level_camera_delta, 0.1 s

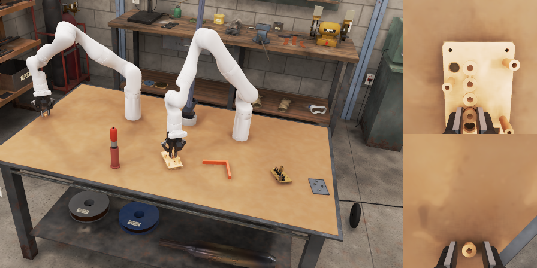R -837 1096 1928, 0 100 0, -90 0 -44, 29. L -63 1085 1569, 0 100 0, -94 0 -34, 15. Camera 1125, 4 52 85, 100 -8 0

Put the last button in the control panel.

R500500500500500500479 L500501499500500500493
